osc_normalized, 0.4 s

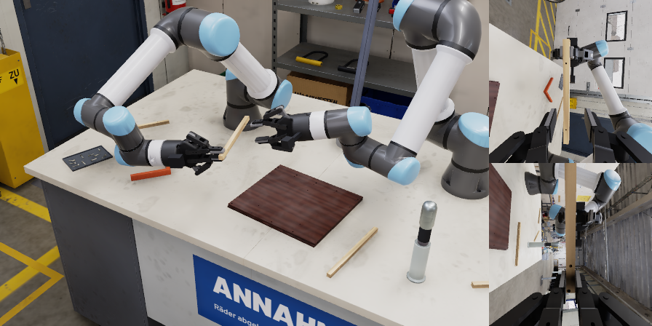R 620 -140 239, -26 95 15, 3 -14 99, 12. L 502 -68 271, 25 -93 -26, 7 -25 97, 42. Camera 1658 631 1026, -71 -46 -54, -54 84 -2

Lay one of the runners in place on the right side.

[0.011, 0.026, 0.035, 0.112, 0.044, -0.012, 0.98, 0.001, 0.003, 0.000, 0.000, 0.000, 0.000, 0.01]
